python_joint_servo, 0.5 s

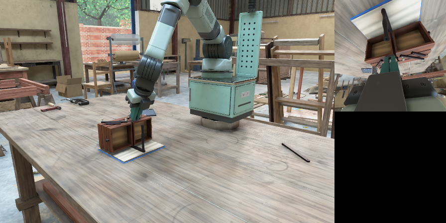R joints -12 52 -4 97 -39 49 -42, 484 -67 131, -8 -53 -85, 99 -15 0, 6. Camera 1030 668 389, -68 -69 -26, -71 70 -1
arm.servo_j([-0.205, 0.899, -0.062, 1.701, -0.675, 0.853, -0.730])
arm.gripper.move(0.006)

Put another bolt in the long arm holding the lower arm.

arm.servo_j([-0.205, 0.907, -0.062, 1.701, -0.678, 0.844, -0.728])
arm.gripper.move(0.004)
